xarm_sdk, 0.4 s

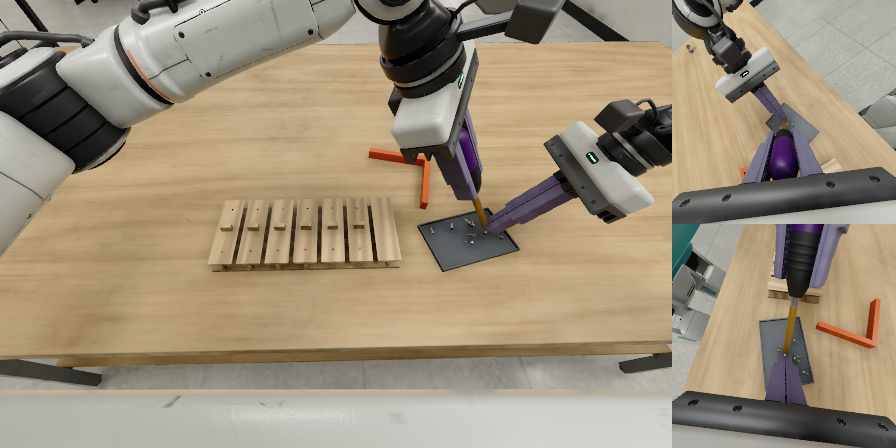R 404 -265 42, 0 49 -87, 100 0 0, 0. L 404 -178 150, 0 -55 -84, -90 36 -24, 31. Base. Camera 142 0 416, 58 0 -82, 0 -100 0
right.set_servo_cartesian([404.2, -265.3, 42.4, -179.8, -29.2, 89.8])
right.set_gripper_position(0)
left.set_servo_cartesian([404.0, -178.4, 149.7, -164.1, -29.5, -119.6])
left.set_gripper_position(207)
base.move(0.0, 0.0, 0.0)

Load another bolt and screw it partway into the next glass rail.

right.set_servo_cartesian([404.0, -265.2, 42.5, -179.9, -29.2, 89.8])
right.set_gripper_position(2)
left.set_servo_cartesian([403.8, -179.5, 149.7, -162.6, -28.6, -122.5])
left.set_gripper_position(0)
base.move(-0.2, 0.0, 0.0)
